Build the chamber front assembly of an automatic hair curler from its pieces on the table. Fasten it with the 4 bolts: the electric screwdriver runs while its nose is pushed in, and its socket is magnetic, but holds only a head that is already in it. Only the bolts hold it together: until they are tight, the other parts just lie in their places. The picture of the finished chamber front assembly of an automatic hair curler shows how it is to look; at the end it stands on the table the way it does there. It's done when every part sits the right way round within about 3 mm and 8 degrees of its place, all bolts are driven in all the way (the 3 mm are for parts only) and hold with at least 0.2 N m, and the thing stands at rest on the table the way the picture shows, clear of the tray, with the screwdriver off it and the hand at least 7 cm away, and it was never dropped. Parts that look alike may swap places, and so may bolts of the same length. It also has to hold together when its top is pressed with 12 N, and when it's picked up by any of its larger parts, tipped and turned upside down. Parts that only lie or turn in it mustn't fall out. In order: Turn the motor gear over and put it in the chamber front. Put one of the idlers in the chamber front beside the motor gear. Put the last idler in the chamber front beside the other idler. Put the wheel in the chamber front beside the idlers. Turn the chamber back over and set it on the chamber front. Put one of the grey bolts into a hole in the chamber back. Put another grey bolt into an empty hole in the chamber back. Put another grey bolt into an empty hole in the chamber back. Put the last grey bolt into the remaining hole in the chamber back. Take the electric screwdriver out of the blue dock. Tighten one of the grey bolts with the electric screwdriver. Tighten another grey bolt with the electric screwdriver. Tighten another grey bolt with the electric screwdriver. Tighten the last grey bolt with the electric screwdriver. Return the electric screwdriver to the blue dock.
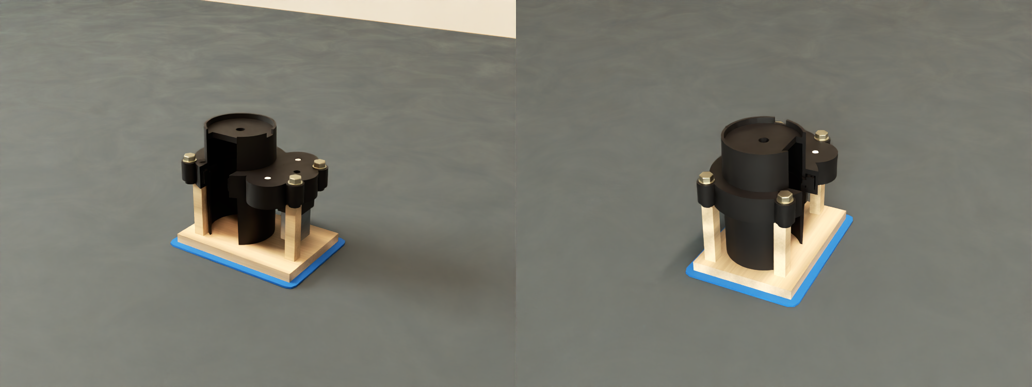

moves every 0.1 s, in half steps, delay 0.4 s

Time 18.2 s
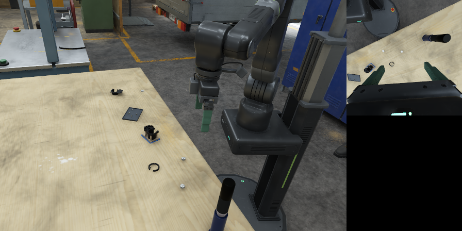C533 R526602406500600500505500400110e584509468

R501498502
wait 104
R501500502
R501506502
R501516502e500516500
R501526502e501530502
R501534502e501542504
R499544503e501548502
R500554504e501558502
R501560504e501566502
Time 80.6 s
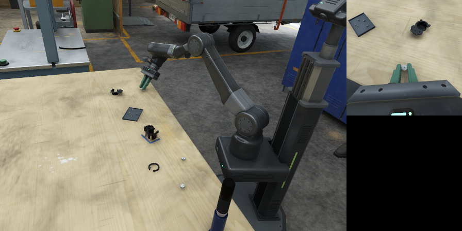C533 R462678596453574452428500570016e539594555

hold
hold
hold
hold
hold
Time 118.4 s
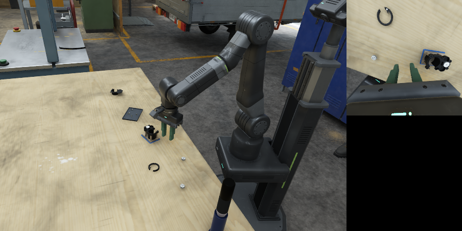C533 R507671465500600501418500557030e576552480

R510502494
hold
R500500500500500500500
hold
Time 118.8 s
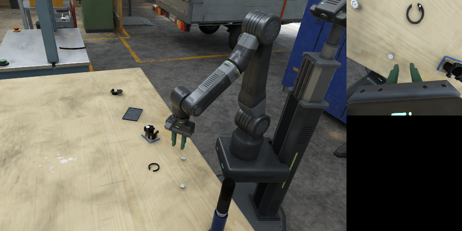C533 R516674458500600500411500546030e579551479

hold
hold
hold
hold
hold
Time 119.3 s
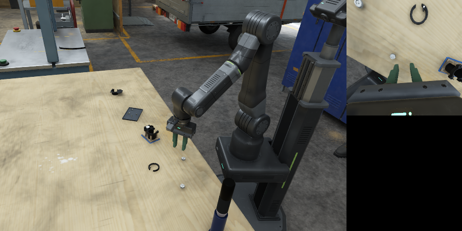C533 R516674458500600500411500545030e579551479

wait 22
R506502489
R516506470
R521510461500498500500
R519512462
R513514473
R507514486
R504514494
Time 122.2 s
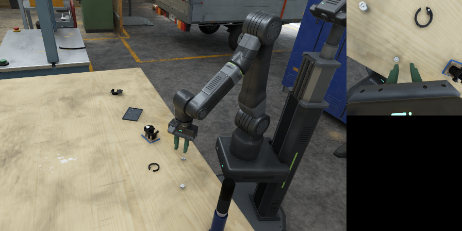C533 R519676453500600500411500545030e579552477

R504516499
R502512499
hold
hold
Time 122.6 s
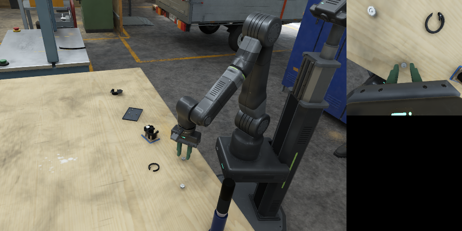C533 R521679448500600500411500545030e578552474

hold
hold
hold
hold
hold
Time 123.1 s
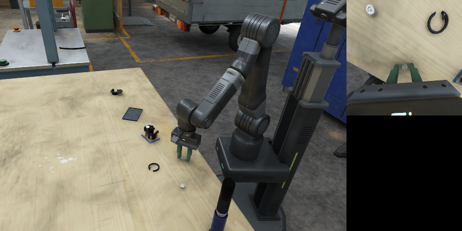C533 R521680448500600500411500545030e577553473

hold
hold
hold
hold
hold
hold
R499500503
R500500504
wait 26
R500498500500500500497
hold
hold
R501500502498500501497
hold
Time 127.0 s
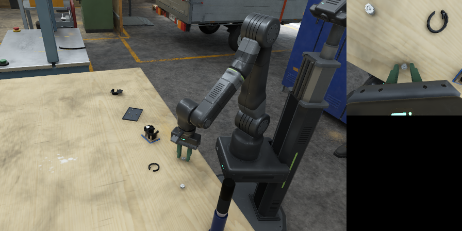C533 R521681449500600500411500545030e577553473

R501500502500500500497
hold
R500498500500500500497
hold
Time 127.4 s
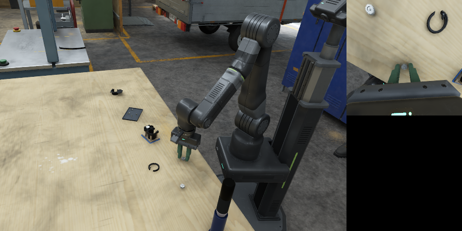C533 R521681449500600500411500545024e577553473

R501500502500500500497
R501500502
hold
hold
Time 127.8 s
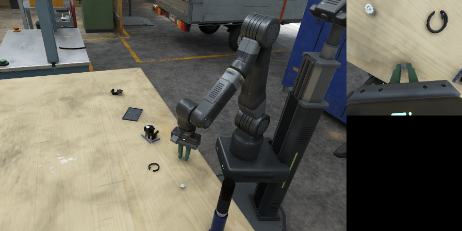C533 R521680449500600500411500545018e577553473

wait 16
R500498500500500500492
R498486505500498500492
R494470511499496503492
R478464526499488507500
R460466544500476511500
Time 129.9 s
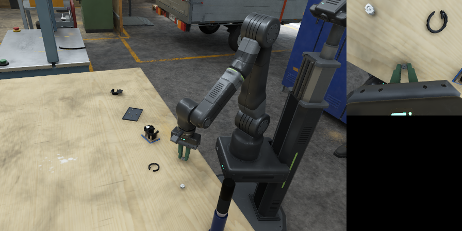C533 R521680449500600500411500545017e577553473

R443470557497470514500
R438472566496466517500
R435474569496464517500
R435476567496464517500
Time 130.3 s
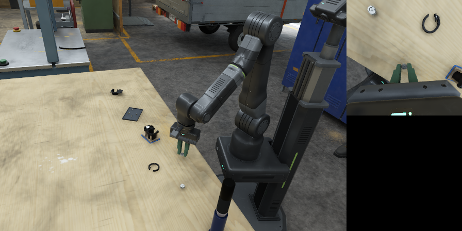C533 R517674453497600499407498538016e581551479

R436478567493464516500
R437480569493464516500
R442484569493464516500
R446488565494466513500
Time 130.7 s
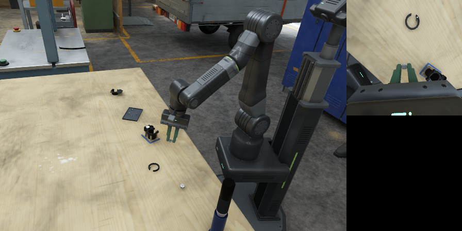C533 R503668467486599493402487513016e580551484

R458496551496474510500
R473506535496482506500
R486516519497488503500
R497522508
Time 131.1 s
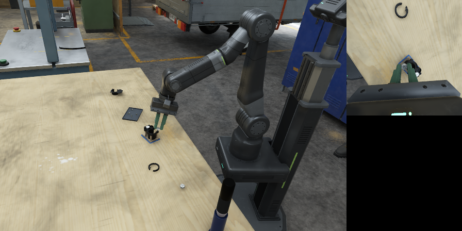C533 R489664482479596482404476487016e575552488

R501516502
hold
hold
hold
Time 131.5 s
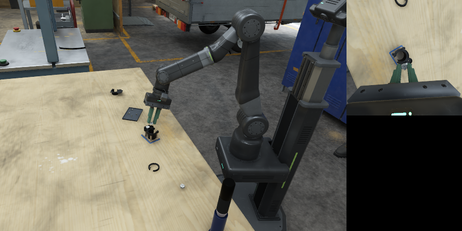C533 R484667489477595476407472476016e569553490

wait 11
R503500501501498502500
R503502501501494504500
R503504501504488505500
hold
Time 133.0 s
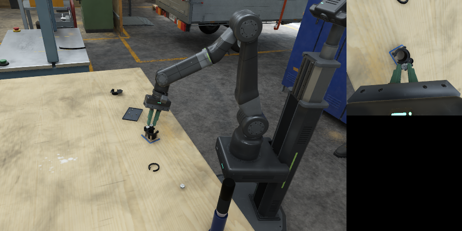C533 R484668489477595477407472476016e568553490

hold
hold
hold
hold
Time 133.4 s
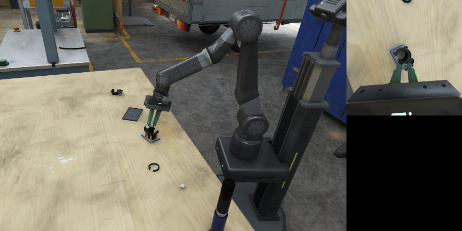C533 R484669489476594477410470470016e568553490

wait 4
R501504502
R501506502499498498500
hold
R502500499
R503500501
R503500503
R503500503502502499500
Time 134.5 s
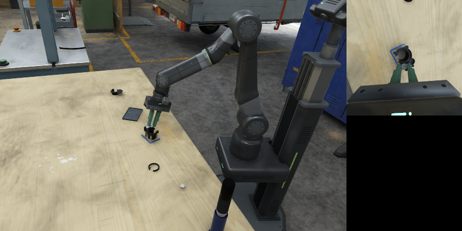C533 R484670489477595477410471469016e567554490

R503498503507502495500
R503498503511500491500
R503500503516500485500
R503500503518500482500
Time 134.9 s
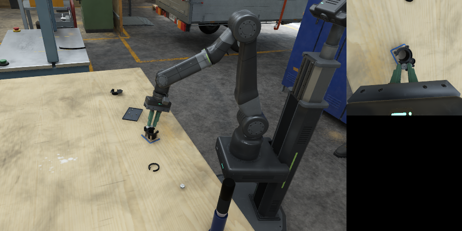C533 R484670490477595477410471469016e567554490

R503502501518500482500
R503502501517500482500
R503502503516502485500
R503500503511506489500
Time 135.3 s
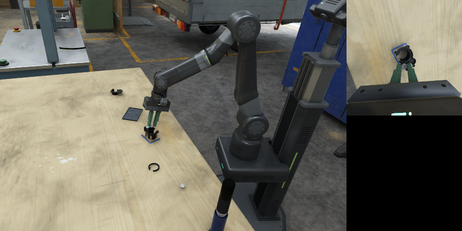C533 R484670490486598486407482467016e564555488

R503502503507504491500
R503502501504494494500
R503502501502486499500
R503500501500494500500
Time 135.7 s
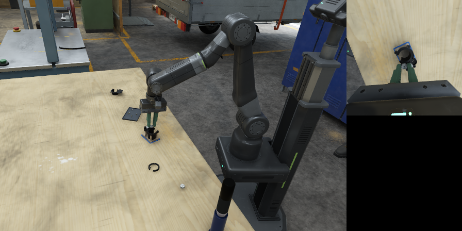C533 R484670489497600498406497467016e560556485

R503500501500508500500
R503500501500514500500
R502502499500514500500
hold
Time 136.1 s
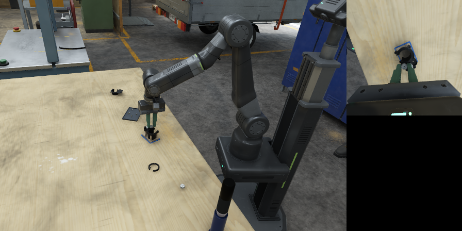C533 R484671489500600500407500463016e559557485

hold
hold
hold
hold
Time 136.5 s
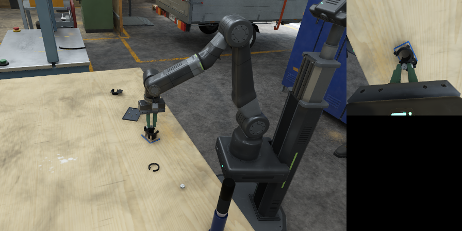C533 R484671489500600500404500472016e559557485

R500500500500500500515
R500500500500500500507
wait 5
R502496499
R502490499500502500500
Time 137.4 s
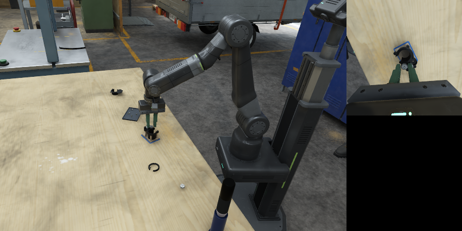C533 R484671489500600500404500472023e558557485

R503488501
hold
hold
R500500500500500500486
hold
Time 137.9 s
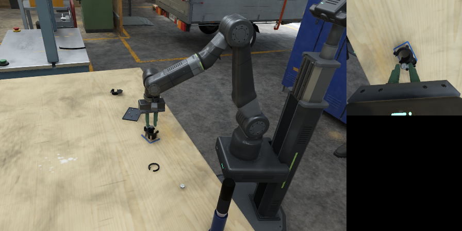C533 R484669489500600500404500473023e559557485

hold
hold
hold
hold
hold
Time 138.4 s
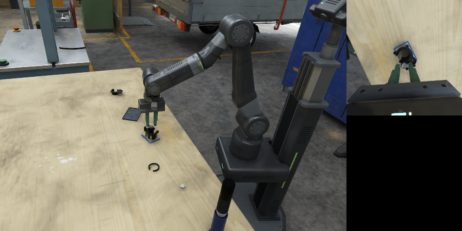C533 R484669489501600500404500473023e559557485

hold
R503502501
R503504501
hold
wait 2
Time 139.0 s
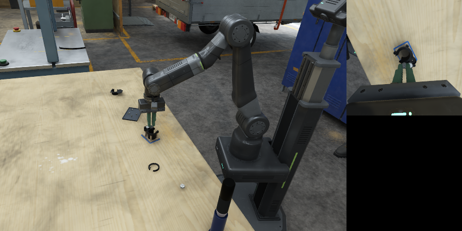C533 R484669489500600500404500473008e559557485

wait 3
R500502500
R500504500
R502504499
R502504499
R502504499
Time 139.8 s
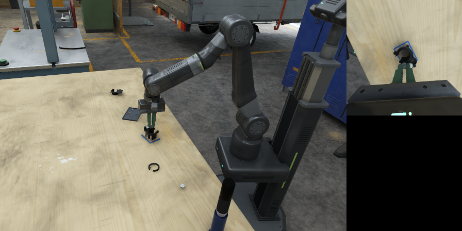C533 R484670489500600500404500473008e559557485

hold
hold
hold
hold
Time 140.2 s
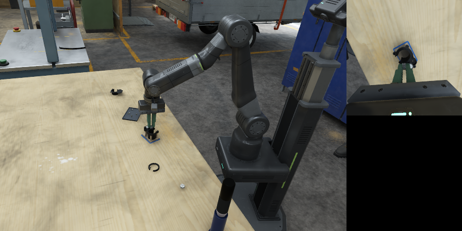C533 R484671489500600500404500473008e558557485

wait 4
R502502499500498500514
R502492499
R500478500
R500470500
R502470499
R502478499
hold
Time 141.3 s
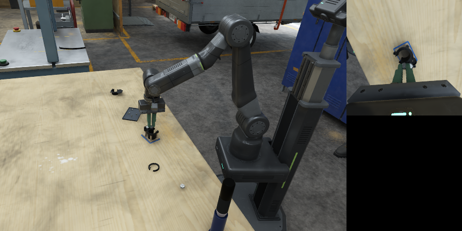C533 R484669489500600500404500472011e560556485

hold
hold
hold
hold
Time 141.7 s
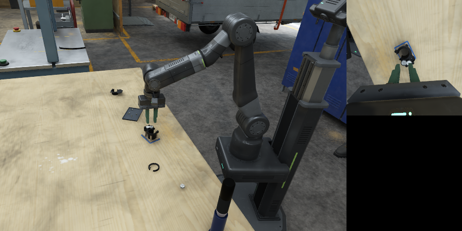C533 R484664489500600500404500472022e562556485

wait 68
R502498499500500500508
R506500487
R513502467
R519504447
R524506430
R528508420
R532510414
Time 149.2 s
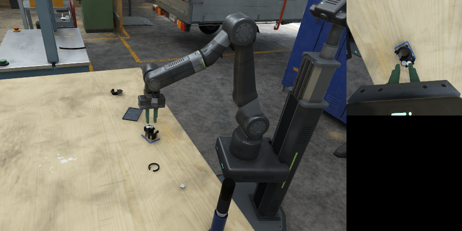C533 R485665487500600500404500472029e563555484

R530512410500498500500
R529512411
R527512412
R530512414497498499500
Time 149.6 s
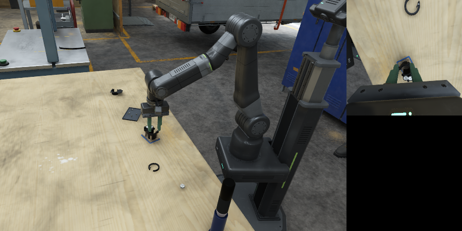C533 R490666471500600500404500472030e566555479

R532510414
R531510416
R530510414
R530510414
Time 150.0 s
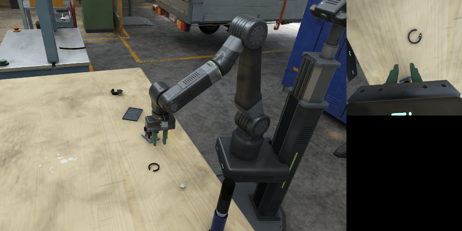C533 R496669451500600501404500471030e567555472

R528510420498498501500
R524508426
R517506441
R513504458
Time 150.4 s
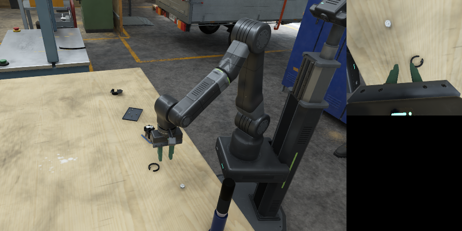C533 R503672432500600501405501470030e568557464

R508502477
hold
hold
R501498502
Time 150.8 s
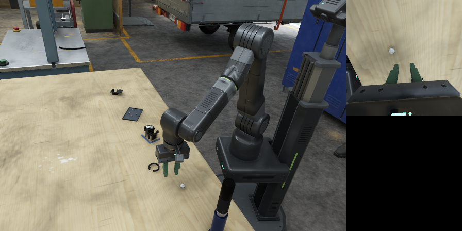C533 R508674417500600500405500469030e568559458

hold
hold
hold
hold
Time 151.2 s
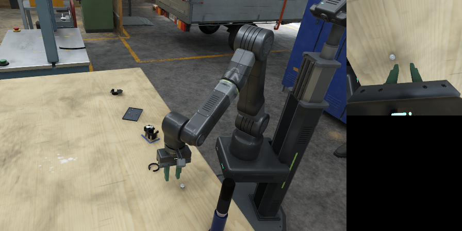C533 R508674415500600500405500469030e568559457

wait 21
R508500499
R526504494500506500500
R539508489500510500500
R540510488500510500500
R535512490500508500500
R522512495500506500500
R511514500
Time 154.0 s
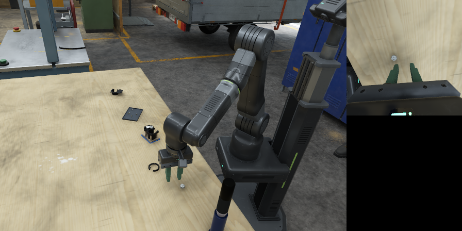C533 R512675413500600500404500472030e570558457

R504514500
R503512501
R501506502
hold
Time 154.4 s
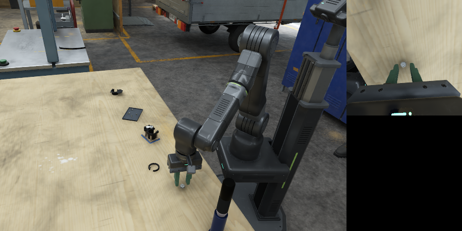C533 R518678411500600500403500478030e572559455

hold
R501500502
hold
hold
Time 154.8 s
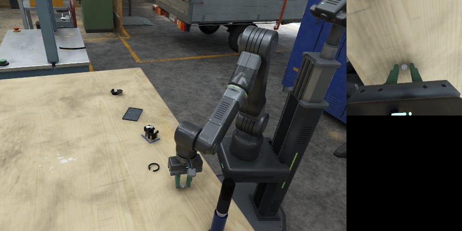C533 R518680411500600500403500478030e571559454

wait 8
R501498502499502498500
R501500504
hold
hold
hold
hold
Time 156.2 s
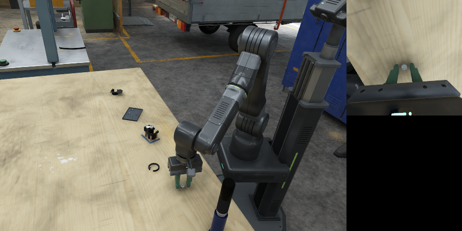C533 R518681411501600500402501478030e571559454

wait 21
R501498502500500500497
hold
hold
hold
R501498502500500500497
hold
R501498502498500501497
hold
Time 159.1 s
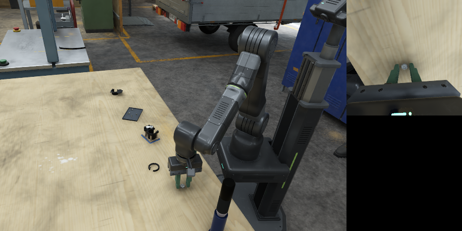C533 R518681412501600500402501478027e571559454

R501500502500500500497
hold
R500498500500500500497
R501498502
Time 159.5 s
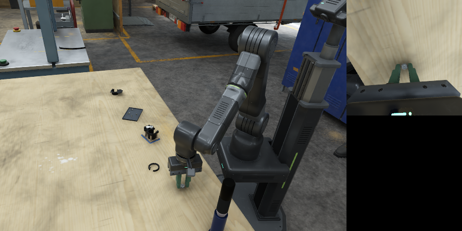C533 R518680412501600500402501478021e571559455

R501498502500500500497
hold
hold
R501500502
